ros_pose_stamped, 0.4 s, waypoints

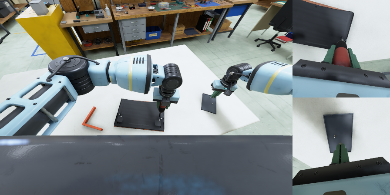R 522 -450 834, 1 0 -100, 20 98 0, 2. L 400 -86 911, -2 1 -100, -11 -99 0, 36. Base. Head 0 56. Camera 151 0 1364, 56 0 -83, 0 -100 0
right_pose: {position: {x: 0.5218, y: -0.4496, z: 0.8339}, orientation: {x: 0.100, y: 0.995, z: 0.000, w: 0.003}}
right_gripper: {position: 0.0016}
left_pose: {position: {x: 0.4004, y: -0.0861, z: 0.9110}, orientation: {x: -0.998, y: 0.057, z: 0.009, w: 0.002}}
left_gripper: {position: 0.0361}
base: {forward: 0.0000, left: 0.0000, turn_left: 0.000}
head: {pan: -0.001, tilt: 0.978}

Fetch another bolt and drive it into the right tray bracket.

right_pose: {position: {x: 0.5219, y: -0.4499, z: 0.8431}, orientation: {x: 0.100, y: 0.995, z: 0.000, w: 0.001}}
right_gripper: {position: 0.0000}
left_pose: {position: {x: 0.4004, y: -0.0860, z: 0.9072}, orientation: {x: -0.998, y: 0.058, z: 0.009, w: -0.001}}
left_gripper: {position: 0.0002}
base: {forward: -0.0002, left: 0.0002, turn_left: 0.000}
